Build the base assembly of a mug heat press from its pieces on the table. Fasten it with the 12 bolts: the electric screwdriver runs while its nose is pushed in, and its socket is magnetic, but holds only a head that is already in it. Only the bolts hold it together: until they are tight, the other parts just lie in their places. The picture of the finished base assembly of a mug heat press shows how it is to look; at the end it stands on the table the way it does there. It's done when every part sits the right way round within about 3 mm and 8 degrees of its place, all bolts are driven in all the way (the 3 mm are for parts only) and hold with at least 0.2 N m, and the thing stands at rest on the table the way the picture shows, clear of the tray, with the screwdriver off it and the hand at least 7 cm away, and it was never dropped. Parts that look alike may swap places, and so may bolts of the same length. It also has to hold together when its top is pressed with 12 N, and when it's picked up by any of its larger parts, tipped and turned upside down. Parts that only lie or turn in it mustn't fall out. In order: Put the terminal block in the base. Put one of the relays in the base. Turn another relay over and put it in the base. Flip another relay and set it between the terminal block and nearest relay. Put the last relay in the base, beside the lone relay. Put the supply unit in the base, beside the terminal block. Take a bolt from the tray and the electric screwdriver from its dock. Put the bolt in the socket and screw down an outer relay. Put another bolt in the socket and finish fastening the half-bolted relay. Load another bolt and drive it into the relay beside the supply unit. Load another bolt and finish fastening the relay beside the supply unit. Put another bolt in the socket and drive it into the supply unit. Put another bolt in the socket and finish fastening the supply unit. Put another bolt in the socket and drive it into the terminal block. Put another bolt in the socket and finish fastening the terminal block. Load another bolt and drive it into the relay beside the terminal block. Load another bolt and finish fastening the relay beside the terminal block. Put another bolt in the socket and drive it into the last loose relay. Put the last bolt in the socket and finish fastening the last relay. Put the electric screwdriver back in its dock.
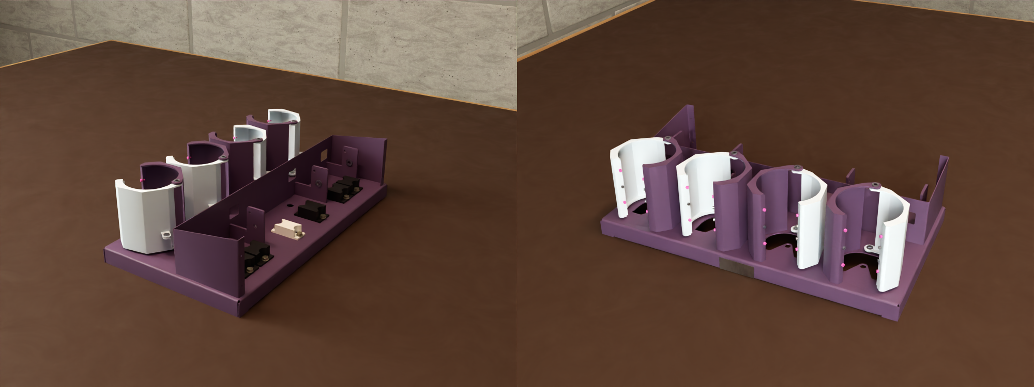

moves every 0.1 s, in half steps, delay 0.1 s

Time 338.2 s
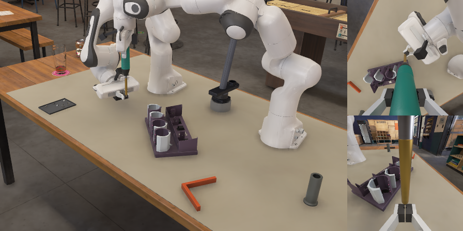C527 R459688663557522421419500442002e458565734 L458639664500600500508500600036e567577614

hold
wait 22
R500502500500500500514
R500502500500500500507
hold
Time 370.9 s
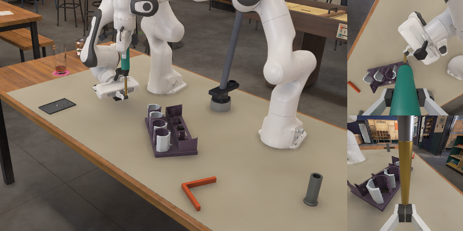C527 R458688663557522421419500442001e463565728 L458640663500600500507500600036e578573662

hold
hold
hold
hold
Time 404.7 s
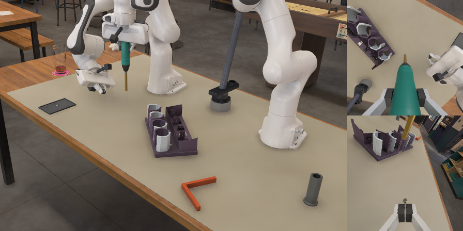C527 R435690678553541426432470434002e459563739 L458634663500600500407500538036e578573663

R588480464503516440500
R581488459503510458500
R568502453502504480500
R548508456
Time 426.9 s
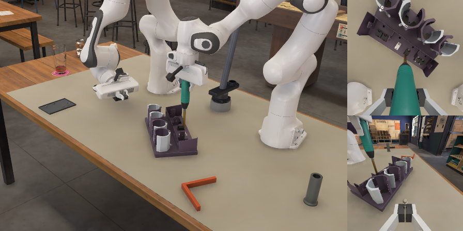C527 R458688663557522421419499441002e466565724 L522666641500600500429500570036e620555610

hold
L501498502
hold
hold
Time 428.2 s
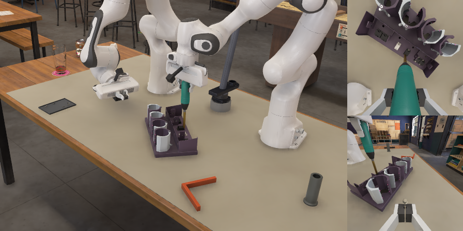C527 R458688663557522421419499441002e466565724 L522667641500600500428500570036e619555611

hold
hold
L502506499
L502508499
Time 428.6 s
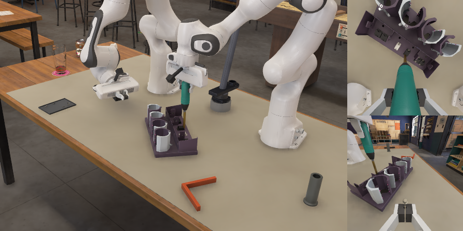C527 R458688663557522421419499441002e466565724 L522667641500600500428500570036e619555611

hold
hold
hold
hold
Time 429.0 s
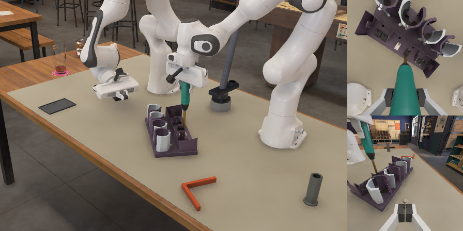C527 R458688663557522421419499441002e466565724 L522667641500600500428500570036e619555611

hold
hold
hold
hold
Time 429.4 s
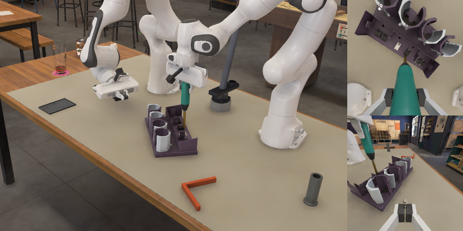C527 R458688663557522421419499441002e466565724 L522667641500600500428500570036e619555611

hold
hold
L500508500
hold
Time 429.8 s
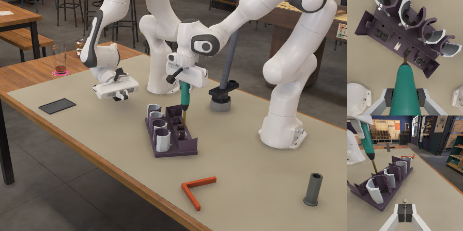C527 R458688663557522421419499441002e466565724 L522668641500600500428500570036e619555611

hold
L503506501
hold
L502506499
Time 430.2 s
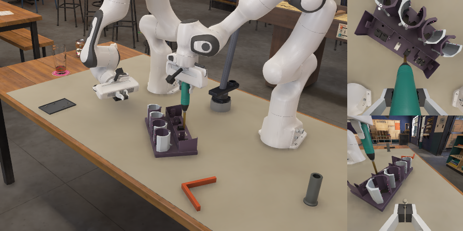C527 R458688663557522421419499441002e466565724 L522668641500600500428500570036e618555612

hold
hold
hold
hold
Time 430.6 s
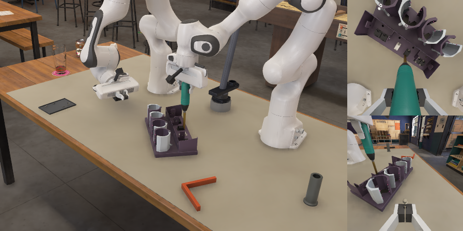C527 R458688663557522421419499441002e466565724 L522668641500600500429500570036e618555611

hold
hold
hold
hold
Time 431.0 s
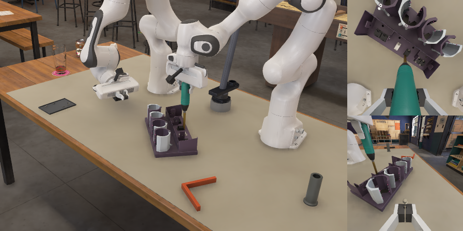C527 R458688663557522421419499441002e466565724 L522668641500600500429500570036e618555611

hold
hold
hold
hold
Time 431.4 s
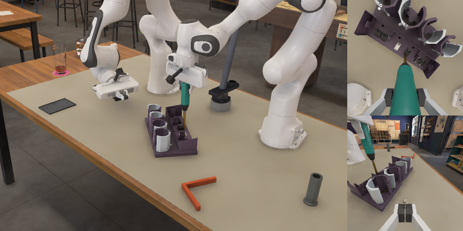C527 R458688663557522421419499441002e466565724 L522668641500600500428500570036e618555612

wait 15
Le496506482
Le493512462
Le492516449
Le491520444
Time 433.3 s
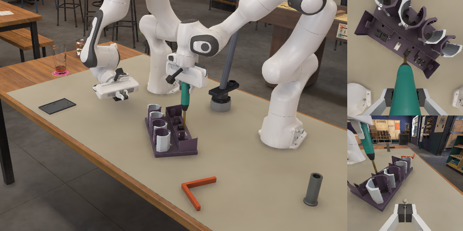C527 R458688663557522421419499441002e466565724 L522668641500600500428500570036e618557605

Le491526440
Le491530435
L502502499e494530440
L502494499503500501500
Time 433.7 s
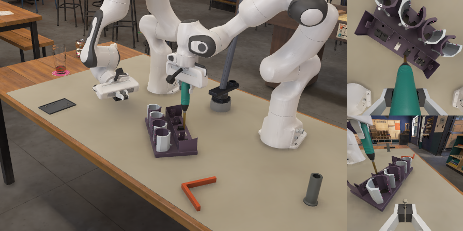C527 R458688663557522421419499441002e466565724 L522668641500600500428500570036e616561596

L502484499
L502474499502498499500
L497454502500496500500
L484430505500492500500
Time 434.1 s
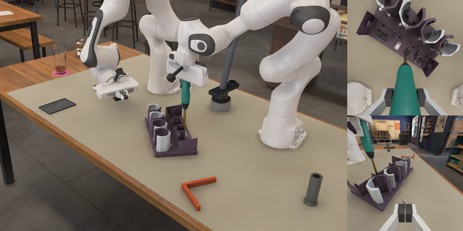C527 R458688663557522421419499441002e466565724 L522665641500600501428500569036e618564590

L467418511500490500500
L442422520500488500500
L422436527500486500500
L412448529500484500500
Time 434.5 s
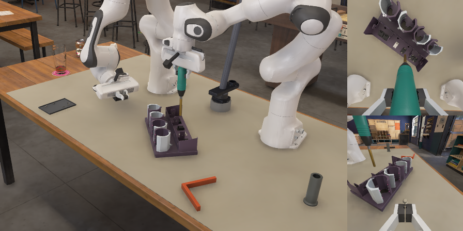C527 R458688663557522421419499441002e466565725 L516650643500600501423500564036e618564591

L407458529500482500500
L403466534498482501500
L405472533499484503500e436486598
L415474529499486503500
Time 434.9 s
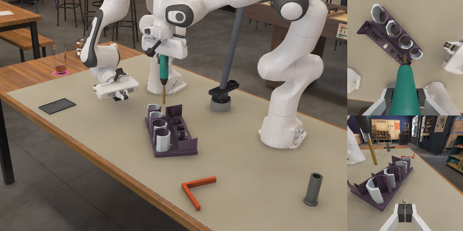C527 R458688663557522421419499441002e466565725 L494641651502600501415501553036e600558613

L424474521500488504500
L423476524500488504500
L415476529499488503500
L407478536498488501500
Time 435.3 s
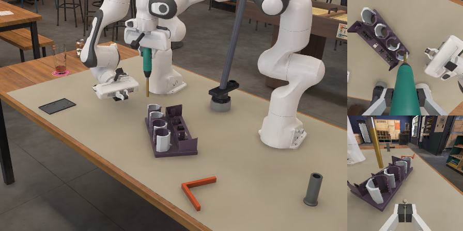C527 R458688663557522421419499441002e466565725 L479636655501600501411500545036e590561616

L409480535499490503500
L422490527499494503500
L449504517
L476514510500498500500
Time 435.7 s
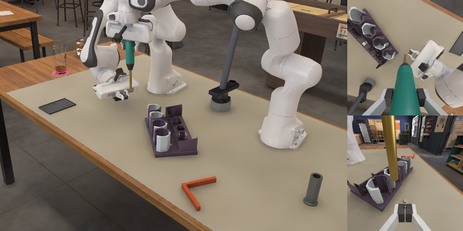C527 R458688663557522421419499441002e466565724 L461632662501600501408500539036e572572616

L492510503
L497504499
hold
hold
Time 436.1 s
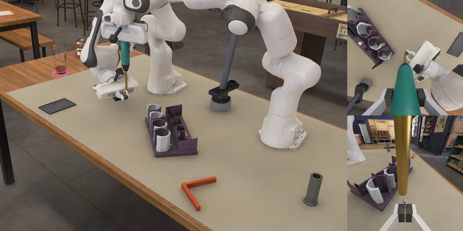C527 R458688663557522421419499441002e466565724 L458634663501600501407500538036e569575617

L500498500498500501500
hold
hold
hold
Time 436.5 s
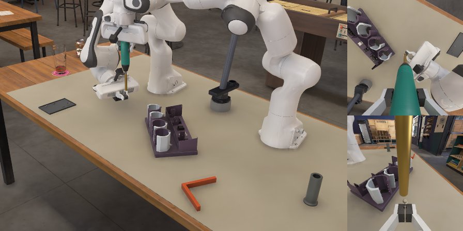C527 R458688663557522421419499441002e466565724 L458634663500600500407500538036e569575617

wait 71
L500502500
L499510498
L499516498
L499516498
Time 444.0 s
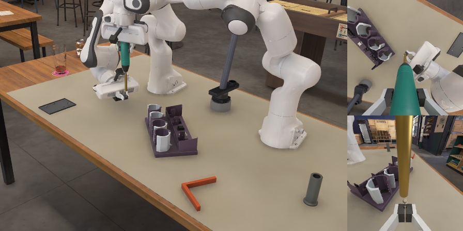C527 R458688663557522421419499441002e466565724 L458635663500600500407500538036e568575617

R500498500 L500512500
L500508500
L500506500e497504492
L500504500
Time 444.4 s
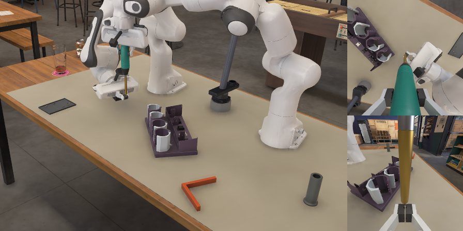C527 R458688663557522421419499441002e466565725 L458638663500600500407500538036e568576616

hold
L500502500
hold
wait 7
L500500500500518500500
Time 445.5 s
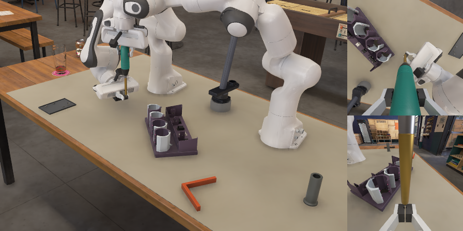C527 R459688663557522421419500441002e466565724 L458639663500600500407500538036e568576616

L500500500500540500500
L500500500500552500500
L500500500503554501500
L498500501501556502500
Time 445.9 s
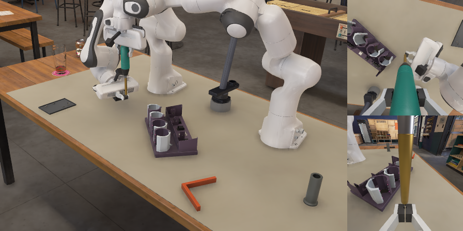C527 R458688663557522421419499441002e466565725 L458639663500600500419500559036e567577615

L498502501500556500500e493512485
L498502501500554500500
L499502498502554499500
L500500500500554500500
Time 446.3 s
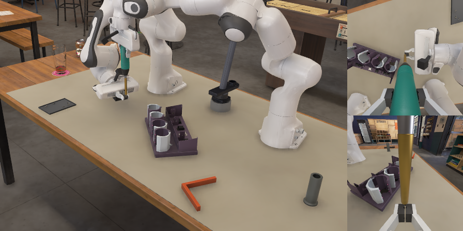C527 R458688663557522421419500441002e466565725 L458639663500600500451500587036e566579612

L501500502501554502500
L498500501501554502500
L498502501500554500500e493514485
L498502501500538500500
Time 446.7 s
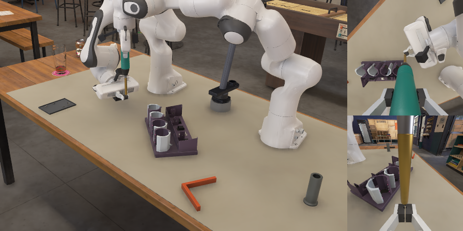C527 R458688663557522421419500441002e466565725 L457639663500600500495500600036e565581610

L500502500500516500500
L500502500
hold
hold
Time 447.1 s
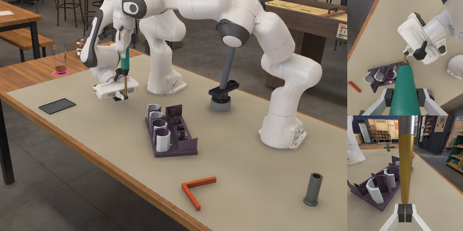C527 R459688663557522421419500441002e466565725 L457639663500600500508500600036e565582609

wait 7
L500500500
L502500499500494500500
L502500499501472502500
L502500499500452500500
L500500500500446500500
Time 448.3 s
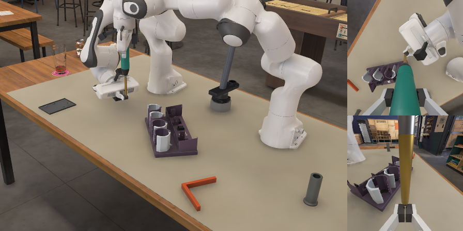C527 R459688663557522421419499441002e466565725 L458639663500600500493500600036e566580610

L501500502500446500500
L500500500500446500500e501494506
L500502500500444500500
L500502500502444499500
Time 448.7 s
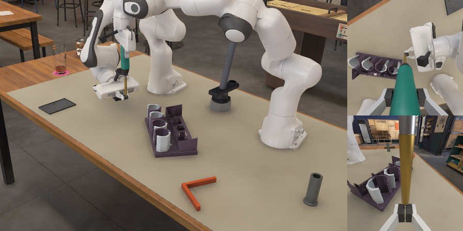C527 R458688663557522421419499441002e466565725 L458639663499600500458500591036e566579612

L501500502500446500500
L501500502500446500500
L502500499502446499500
L502500499502446499500e504496502
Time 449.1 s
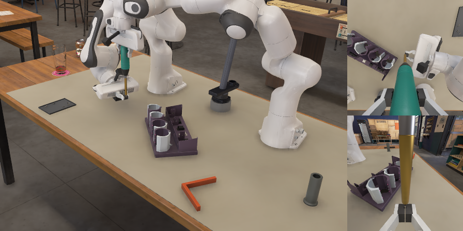C527 R458688663557522421419499441001e466565725 L458639663500600499425500566036e567577614

L502502499500452500500
L500502500500472500500
hold
hold
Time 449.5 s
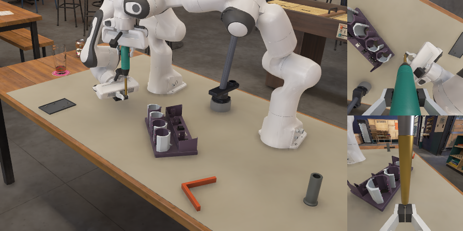C527 R459688663557522421419499441001e466565725 L458639663500600500407500538036e568576615

L500502500
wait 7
L500500500
L500500500500502500500
L500500500500520500500
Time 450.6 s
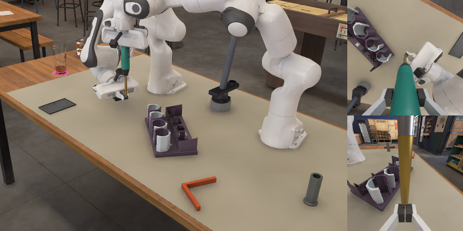C527 R459688663557522421419499441002e466565724 L458639663500600500408500538036e568576615

L499500498500542500500
L499500498502554499500
L498500501500556500500
L499500503500556500500
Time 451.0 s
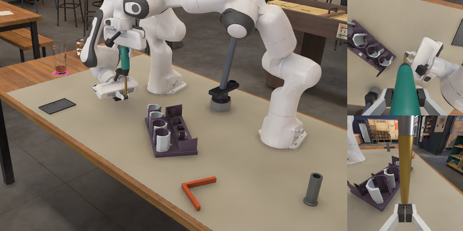C527 R458688663557522421419499441002e466565725 L458639662500600500421500561036e567577614

L499500503500556500500e493512485
L498500501501554502500
L498500501501554502500
L501500502500554500500
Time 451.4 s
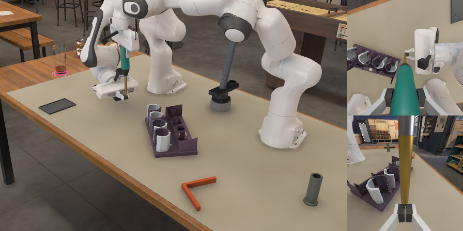C527 R458688663557522421419499441002e466565725 L458639663500600500453500588036e566579612

L500500500500554500500
L500500500500554500500
L500502500502552499500e493512485
L501502502500534500500
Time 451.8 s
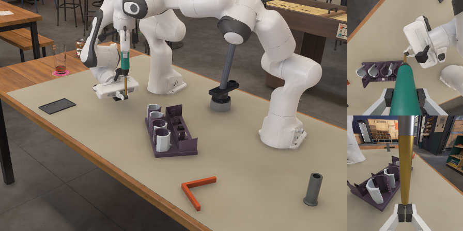C527 R458688663557522421419500441002e466565725 L458639663500600500492500600036e565580610

L500502500500512500500
L500502500500502500500
hold
hold
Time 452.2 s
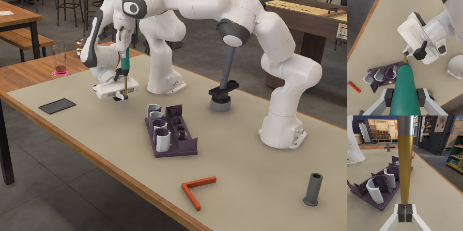C527 R458688663557522421419500441002e466565725 L458639663500600500508500600036e565581609

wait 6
L500500500
L500494500
L500490500500496500500
L501488502500482500500
L499488503500466500500
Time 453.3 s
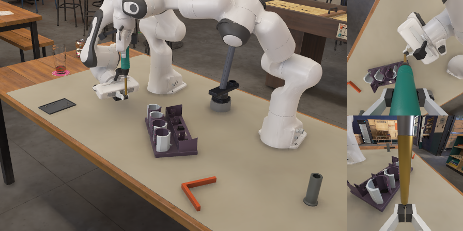C527 R458688663557522421419499441002e466565725 L458638663500600500505500600036e565581610

L499488503500448500500
L500488500500436500500e506490510
R500502500 L499488498498430501500
L499490498500428500500
